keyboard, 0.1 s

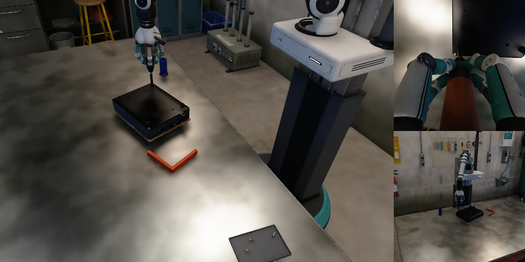R -186 581 1135, -1 100 2, -99 -2 16, 30, tips 0 -22 146, 22 -6 146, 14 20 146, -13 20 146, -22 -6 146. Base. Camera 773, 2 65 76, 100 -2 0

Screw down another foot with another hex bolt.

> x15
